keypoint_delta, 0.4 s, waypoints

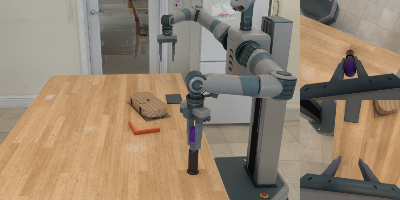R 108 617 2339, 0 100 0, -100 0 -3, 70. L 167 673 1253, 1 100 2, 53 1 -85, 34. Base. Camera 1562, 0 36 93, 100 1 0

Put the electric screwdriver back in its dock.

R500500499 L500497499495499506506500489 B500500500
